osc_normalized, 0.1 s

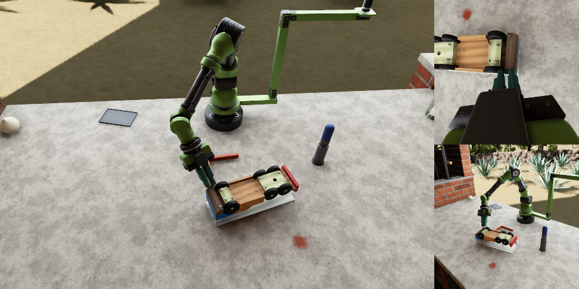R 435 -88 869, 45 38 -81, 49 -86 -13, 11. Camera 1060 -115 1685, -70 6 -71, 7 100 1

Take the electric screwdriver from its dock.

[-0.007, 0.000, 0.027, 0.000, 0.000, 0.000, 0.77]
